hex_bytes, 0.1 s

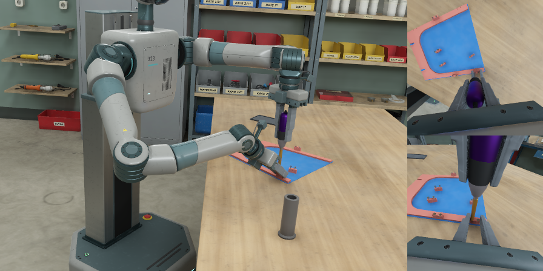R 299 604 1407, 62 61 49, 62 0 -78, 28. L 296 475 1415, 1 100 0, 63 0 -78, 34. Base. Camera 632, 2 33 94, 100 -6 0

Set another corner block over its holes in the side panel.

800800800800800800FFF8008087AB800800800FFF800800800
